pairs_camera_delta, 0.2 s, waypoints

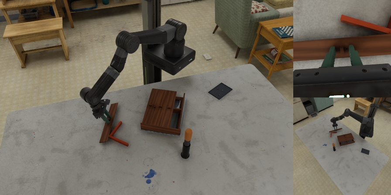R -240 134 1484, 42 67 61, -12 71 -70, 33. Base. Camera 1172, -3 -70 -71

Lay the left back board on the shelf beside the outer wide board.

position x=+0 y=-1 z=+0 rotation rx=+0.3 ry=-0.3 rz=+0.3 grip=-33 | base forward=+0 left=+1 turn_left=+0.0
